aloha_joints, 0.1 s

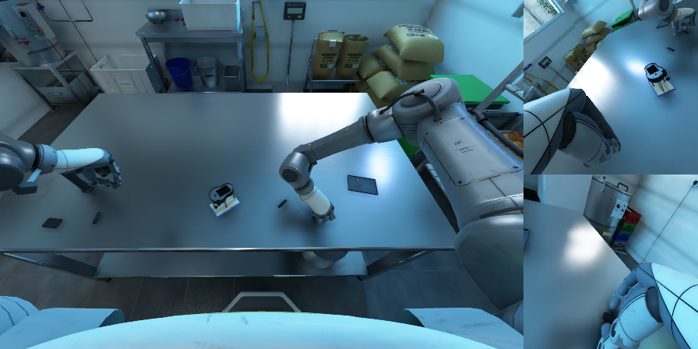R joints 81 34 -117 87 -81 83 29, 460 -214 6, 11 -17 -98, -76 -65 3, 12, tips 16 30 122, 18 71 124, 7 47 80, -11 44 71. L joints 95 111 -122 135 86 -23 -3, 452 425 203, 0 0 -100, -77 64 0, 0, tips 18 -47 132, 18 -54 135, 7 -49 67, -11 -47 60. Torso joints 731. Base. Head 0 52. Camera 130 2 662, 61 0 -79, 0 -100 0
[1.650, 1.941, -2.122, 2.350, 1.505, -0.398, -0.056, 0.00, 0.018, -0.047, 0.132, 0.018, -0.054, 0.135, 0.007, -0.049, 0.067, -0.011, -0.047, 0.060, 1.413, 0.590, -2.037, 1.517, -1.419, 1.448, 0.508, 0.12, 0.016, 0.030, 0.122, 0.018, 0.071, 0.124, 0.007, 0.047, 0.080, -0.011, 0.044, 0.071, 0.731, 0.000, 0.000, 0.000, 0.000, 0.908]

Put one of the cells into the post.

[1.650, 1.942, -2.122, 2.351, 1.506, -0.399, -0.057, 0.00, 0.023, -0.081, 0.113, 0.026, -0.019, 0.111, 0.007, -0.049, 0.067, -0.011, -0.047, 0.060, 1.407, 0.588, -2.037, 1.512, -1.422, 1.443, 0.505, 0.12, 0.016, 0.030, 0.122, 0.018, 0.071, 0.124, 0.007, 0.047, 0.080, -0.011, 0.044, 0.071, 0.731, 0.000, 0.000, 0.000, 0.000, 0.908]
